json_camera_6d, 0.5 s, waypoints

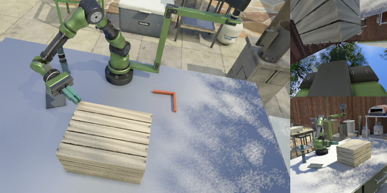R -272 12 746, 75 65 -14, 60 -57 55, 6. Camera 840, 12 -62 -77
{"arm": {"position": [-0.272, 0.012, 0.746], "rotation": [-0.281, 0.498, 0.820, 0.605, -0.572, 0.554], "gripper": 0.006}}

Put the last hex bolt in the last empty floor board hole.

{"arm": {"position": [-0.276, 0.019, 0.750], "rotation": [-0.282, 0.499, 0.820, 0.607, -0.569, 0.555], "gripper": 0.000}}
